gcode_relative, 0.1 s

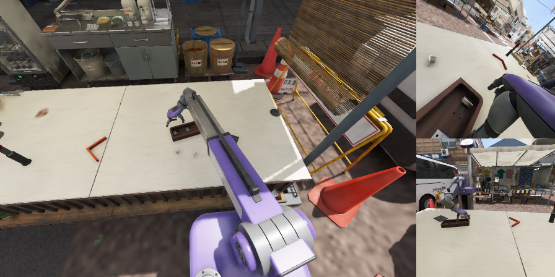R 765 323 833, -1 8 -100, -33 94 8, 65, tips 15 -10 122, 15 103 118, 7 36 87, -8 31 78, -18 32 70. Base. Head -5 54. Camera 30 166 1653, 58 -5 -81, -9 -100 0

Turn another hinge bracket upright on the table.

G91 G1 X-3.4 Y0.1 Z1.6 A-0.5 B0.6 C-0.5 S62.4
M100 (thumb) -0.1 2.9 0.0
M100 (index) 0.1 -2.1 1.0
